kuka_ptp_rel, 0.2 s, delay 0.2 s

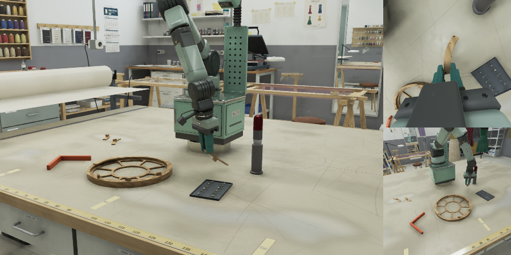R joints -5 48 29 124 -37 28 -96, 294 160 92, -20 0 -98, 36 93 -7, 18. Camera 1460 827 465, -83 -52 -22, -53 85 0

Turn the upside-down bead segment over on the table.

PTP_REL {A1 -7.57, A2 -3.21, A3 -6.87, A4 2.82, A5 -0.19, A6 -4.83, A7 9.65}
GRIP(13.8)
